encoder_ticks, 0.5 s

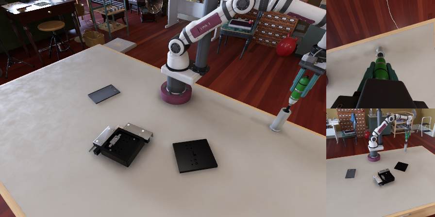R joints -99 43 60 -28 93 -88, -76 502 218, 1 1 -100, 36 93 1, 31. Camera 693 424 652, -59 -43 -68, -60 80 1
924,2532,2726,1728,3102,1052,31

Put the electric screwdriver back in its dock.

923,2559,2799,1777,2976,1103,0
